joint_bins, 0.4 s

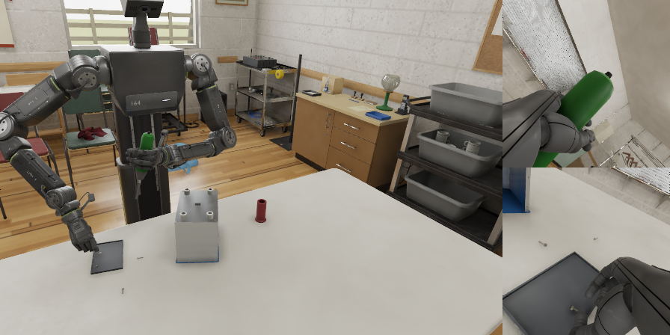R joints -16 60 -34 101 19 -17 58, 339 -298 31, -3 31 -95, 100 0 -3, 10, tips 14 22 91, 15 54 92, 5 36 62, -8 34 56, -18 32 50. L joints 22 15 -67 105 79 22 37, 399 -164 386, -1 -94 35, -99 -4 -15, 0, tips 14 -45 102, 17 -65 105, 4 -38 104, -10 -50 102, -23 -50 91. Torso joints 858. Base. Camera 1340 -369 791, -74 51 -44, 54 84 5

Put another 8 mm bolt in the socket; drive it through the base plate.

132 126 124 119 131 139 126 14 128 131 126 130 121 125 128 128 128 128 128 127 128 128 128 128 128 128 128 128 128 128 0 128 128 128 128 128 128 128 128 128 128 128 128 128 128 128 128 128 128 128
